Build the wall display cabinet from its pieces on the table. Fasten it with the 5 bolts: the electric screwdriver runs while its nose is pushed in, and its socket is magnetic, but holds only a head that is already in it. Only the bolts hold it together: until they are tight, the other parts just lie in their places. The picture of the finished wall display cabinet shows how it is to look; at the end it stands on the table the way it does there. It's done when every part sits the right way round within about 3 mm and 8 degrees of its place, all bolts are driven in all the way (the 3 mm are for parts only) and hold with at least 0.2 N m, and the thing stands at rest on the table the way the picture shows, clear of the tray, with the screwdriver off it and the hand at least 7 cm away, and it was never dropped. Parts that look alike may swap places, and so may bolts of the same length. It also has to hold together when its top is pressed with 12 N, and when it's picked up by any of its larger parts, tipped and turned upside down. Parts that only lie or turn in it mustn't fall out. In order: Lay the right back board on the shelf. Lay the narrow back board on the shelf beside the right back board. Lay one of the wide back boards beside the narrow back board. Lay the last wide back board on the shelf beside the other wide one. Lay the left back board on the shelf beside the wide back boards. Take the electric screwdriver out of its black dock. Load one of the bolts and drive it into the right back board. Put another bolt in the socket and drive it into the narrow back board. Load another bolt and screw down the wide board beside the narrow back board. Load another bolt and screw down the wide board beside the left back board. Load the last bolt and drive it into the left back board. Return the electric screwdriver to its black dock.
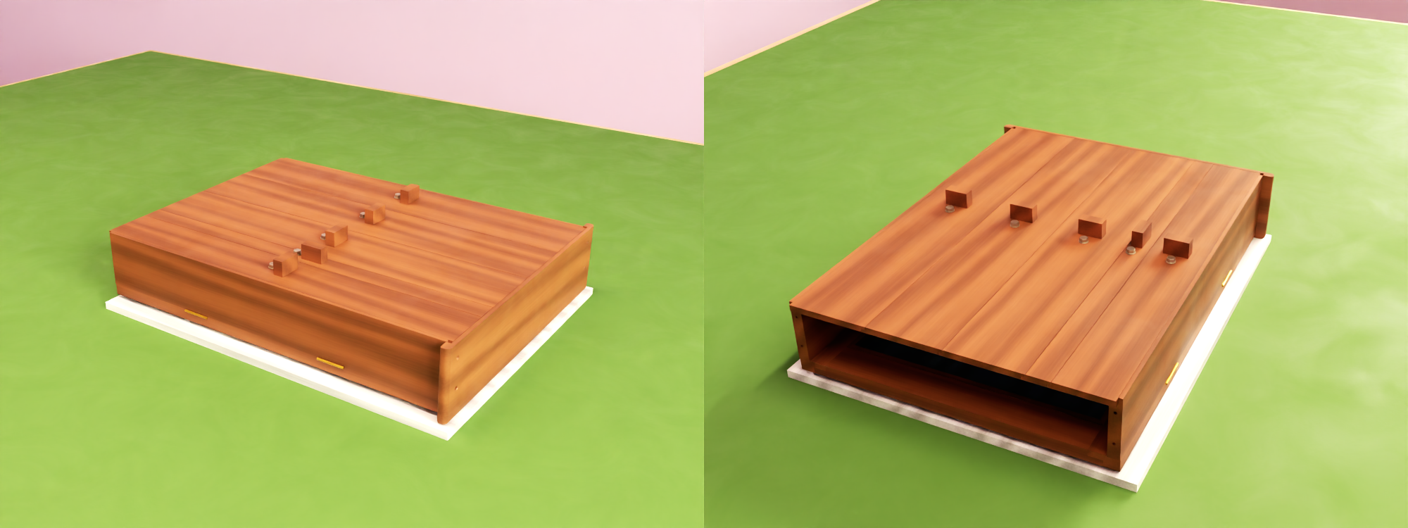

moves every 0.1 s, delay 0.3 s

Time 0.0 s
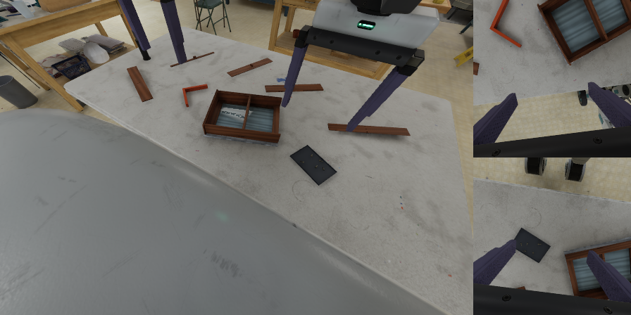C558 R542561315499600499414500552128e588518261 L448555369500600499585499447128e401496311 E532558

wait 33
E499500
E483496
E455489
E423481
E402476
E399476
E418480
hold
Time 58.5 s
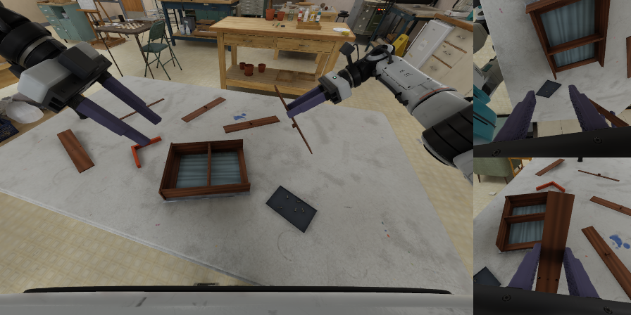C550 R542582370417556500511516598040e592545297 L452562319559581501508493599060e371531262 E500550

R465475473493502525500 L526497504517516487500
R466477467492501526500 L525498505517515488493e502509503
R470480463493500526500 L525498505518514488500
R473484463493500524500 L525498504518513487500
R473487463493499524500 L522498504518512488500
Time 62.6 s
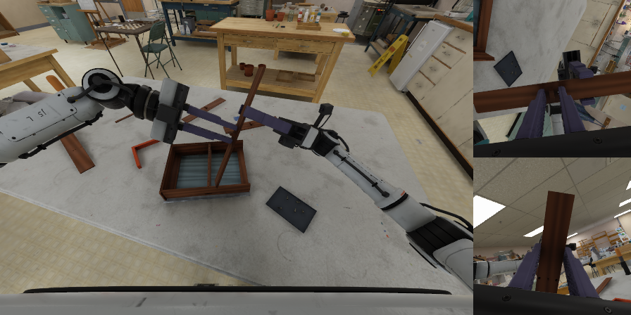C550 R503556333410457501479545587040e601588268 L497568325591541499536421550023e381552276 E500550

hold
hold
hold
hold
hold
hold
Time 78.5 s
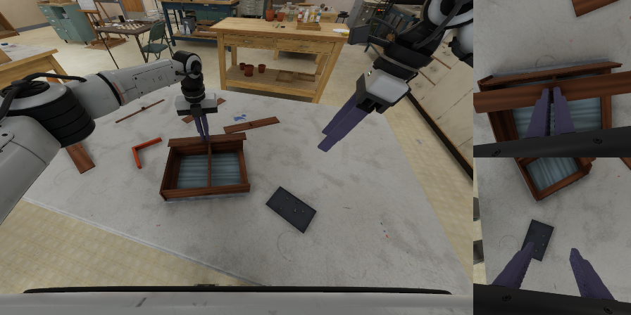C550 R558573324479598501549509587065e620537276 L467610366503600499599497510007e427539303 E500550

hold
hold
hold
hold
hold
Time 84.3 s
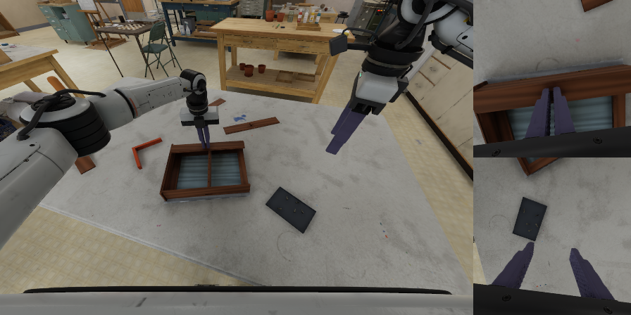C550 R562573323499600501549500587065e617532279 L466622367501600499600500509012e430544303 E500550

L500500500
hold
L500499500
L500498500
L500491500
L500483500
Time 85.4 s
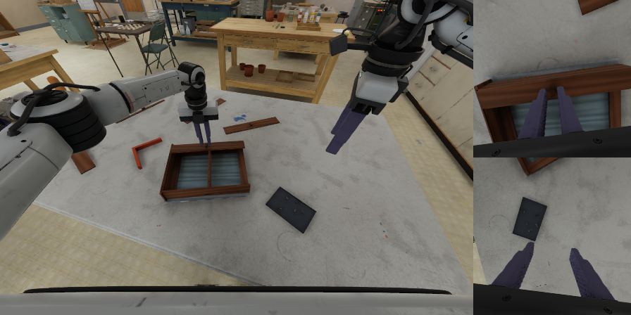C550 R562573323499600501549500587065e617532279 L466616367501600499600500509019e429541303 E500550

hold
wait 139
L500499498
L500498494
L500497487
L500495479
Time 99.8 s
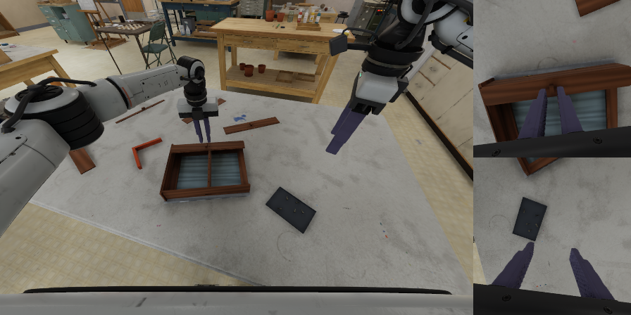C550 R562573323499600501549500587065e617532279 L466613367501600499600500509019e429540303 E500550

L501493470
L502492462
L502491457
L502490455
L502490455
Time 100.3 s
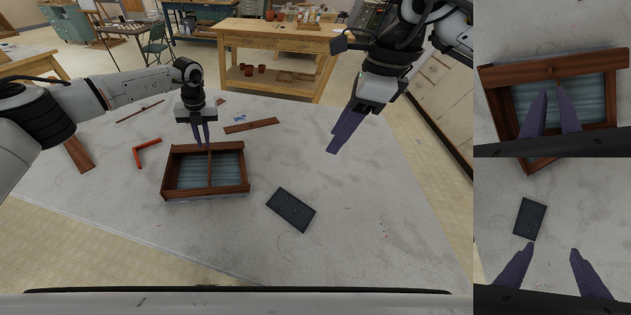C550 R562573323499600501549500587065e617532279 L467611356500600499600500509019e419538301 E500550

L502490457
L502491462
L501493469
L501496478
L500498486499500499500
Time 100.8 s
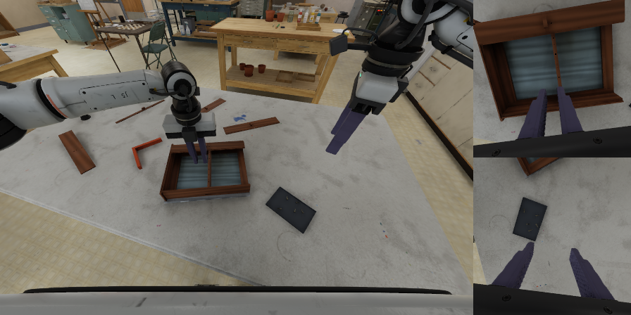C550 R562573323499600501549500587065e617532279 L468605332500600500600500509019e405535295 E500550

L500499492
hold
hold
hold
hold
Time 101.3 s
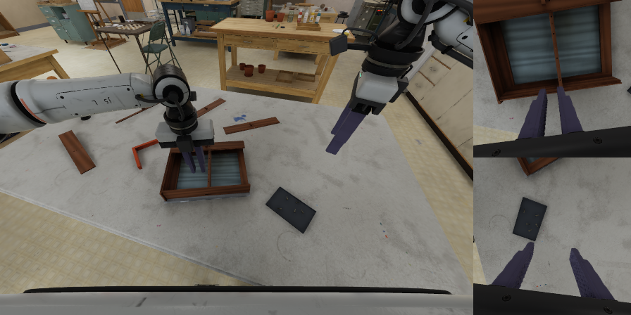C550 R562573323499600501549500587065e617532279 L468604323501600499600499509019e400534293 E500550

hold
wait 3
R499500501 L499500500 B499500505
R495500503500499500500 L495500499500499500500 B497500515
R488500506500497500500 L488500497500497500500 B495500527
R482500508500496499500 L483500495500496500500 B493500538
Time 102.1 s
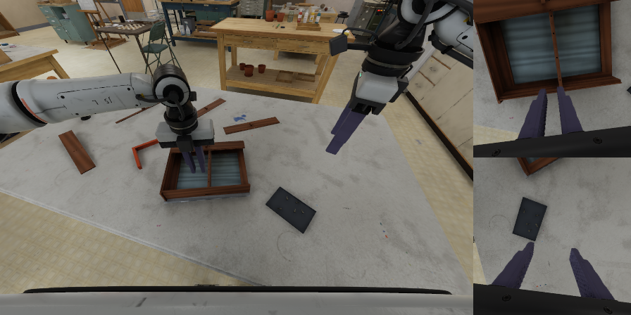C550 R562573323499600501549500587065e617532279 L468604323501600499600499509019e400534293 E500550

R481500509500495499500 L481500494500495500500 B491500548
R482499509500495500500 L482500494500495500500 B489499556
R483499508501496500500 L484499494500496500500e487496490 B487499564
R485500506501496500500 L486499494500497500500 B486499570
R486500505500497500500 L487500495500497500500 B486499574
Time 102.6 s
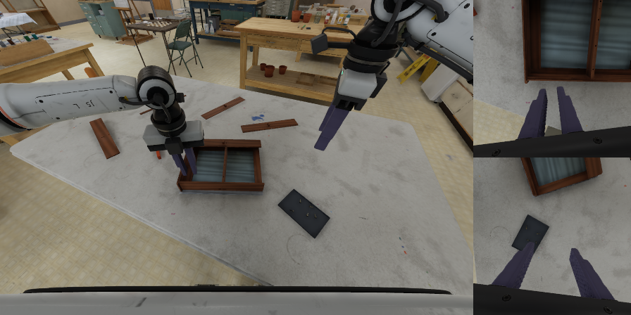C550 R555574327499600500543500590065e613531282 L461604321501600499599499516019e396534292 E500550

R489499505500498500500 L490500496499497500500 B486499577
R493500503501498500500 L494500497 B486499578
R496500501 L497500498500499501500 B485499577
R500500500 L500500499 B486499574
R503500499 L503500501500501500500 B487499569
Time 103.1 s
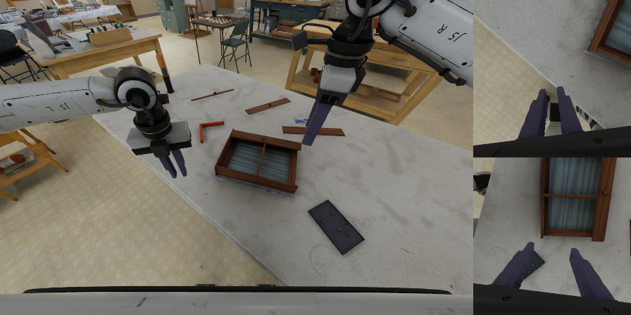C550 R547573330499600500538500593065e607530287 L454603318502600499598499521019e390533288 E500550

R507501498500502500500 L506500503 B488499563
R510501496500503500500 L509500503500502500500 B489500555
R512500494500503501500 L511500504500503500500 B491500546
R515500494500503501500 L514500505500504500500 B493500537
R518500493500504500500 L517500506500504500500 B495499526
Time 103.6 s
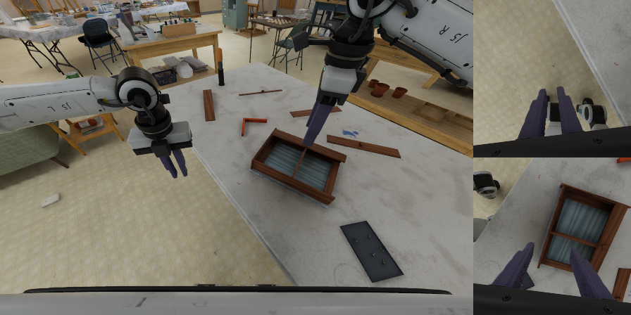C550 R549573330500600500539500592065e607530287 L455603319501600499598499521019e390533288 E500550

R519500491500505500500 L518500506500504501500 B498500514
R520500491500505500500 L519500506500505501500 B498500505
R516501492500504500500 L515500505500504500500 B495500505
R508500495 L508500502 B488500510
R499499499 L498499499 B481500517
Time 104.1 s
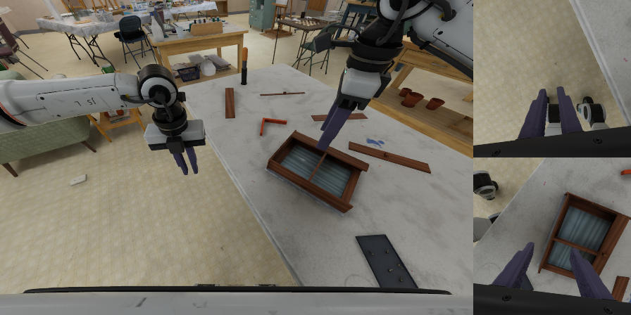C550 R557573326499600501546500589065e612531283 L464603322501600499599499513019e396533290 E500550

R492499502499498500500 L492500498501499500500 B474500523
R490499504500497500500 L490500497500498500500 B468499529
R490500505500497500500 L490499496500497500500 B462499534
R490500505 L490499496500497500500 B456498539
R489500504500498500500 L490499497500498500500 B451498543
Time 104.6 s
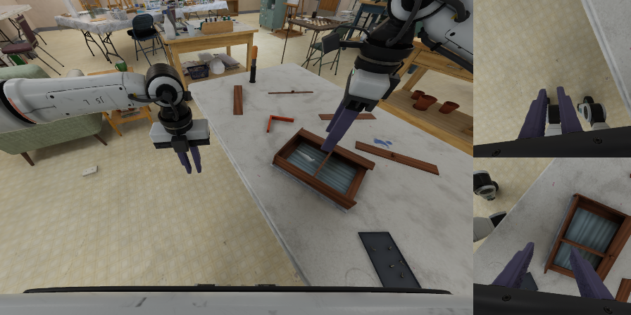C550 R559573325499600500546500589065e615532282 L465603322501600499599499512019e399533294 E500550

R490499503501498500500 L491500496500498500500 B446498548
R491499503501498500500 L492500497500498500500 B442497552
R492499503500498500500 L492500497500498500500 B438497555
R493500503500498500500 L493499497500498500500 B435496558
R494500503501498500500 L494500497 B433496560
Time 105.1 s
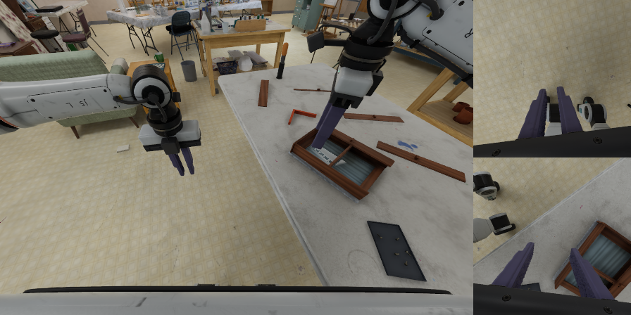C550 R553573328499600500543500590065e611531286 L460603320501600499599499516019e395534294 E500550

R494500502 L495500498500499500500 B431496562
R495500501500499500500 L496500498 B429496564
R496500501 L496499498500499500500 B428496565
L498499499 B428496564
B428496564
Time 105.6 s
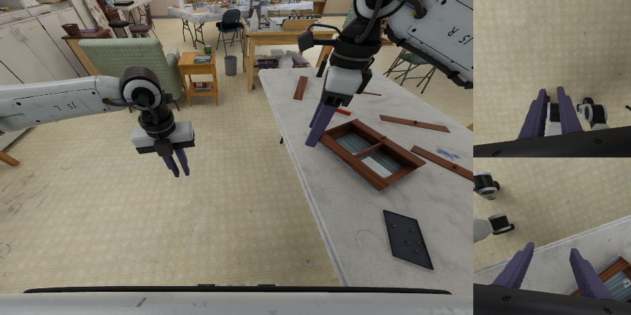C550 R549573329499600500540500592065e609531289 L456603319502600499598499519019e392534292 E500550

B429496563
R501500500 L502500500 B432496561
R503500499 L503500501 B434496559
R505500499 L504500502500501501500 B437496557
R505500498500501500500 L505500501 B440497554
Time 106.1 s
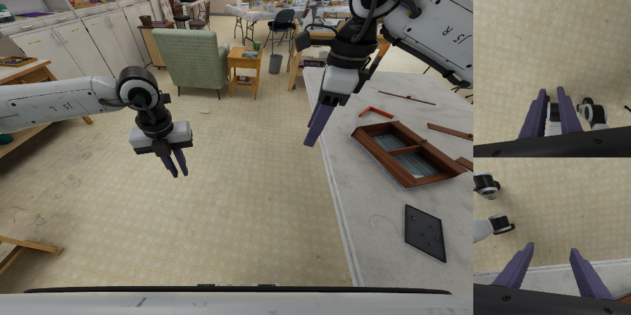C550 R549573330499600500540500592065e608531290 L455603319502600499598498520019e391534291 E500550

R506500498500502500500 L505500502500501500500 B444498550
R507501498e507497494 L506501503500502500500 B449498545
R508501497500502500500 L508500503 B454498541
R509500498 L509500503500502500500e508496506 B460498536
R509500497500502501500e508501494 L509500503500502500500 B466499531
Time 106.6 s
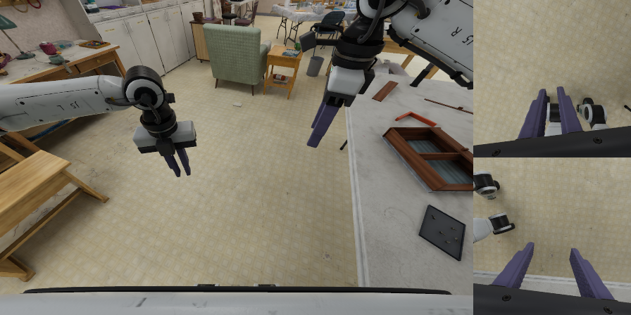C550 R551573329499600500541500591065e609531288 L458603320501600499598499518019e392534291 E500550

R509501496500502500500 L509501504500502500500 B472500526
R511502496500503500500 L509502504499502500500 B478500520
R510500496500503500500 L509500504499503500500 B484500514
R511500495500503500500 L511500503500503500500 B491500508
R511500496 L511500503500502500500 B495500506
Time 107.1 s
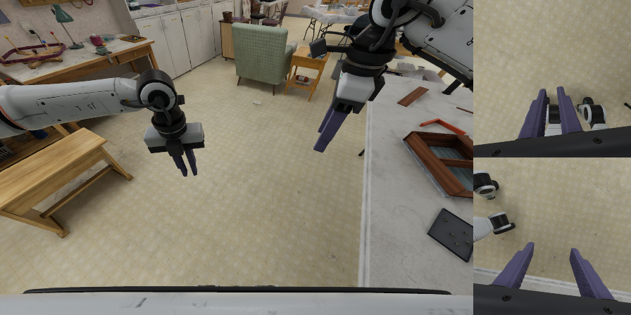C550 R556575326499600501544500590065e612532284 L462605322501600499599499514019e395535292 E500550

L505500503500501500500 B490500515
R494501503499499500500 L494500499500499500500 B478499532
R479499507500496500500 L481499493501496500500 B466499549
R473498509500494500500 L475499490501494500500 B460498558
R478499509500495500500 L479500492500495500500 B460498558
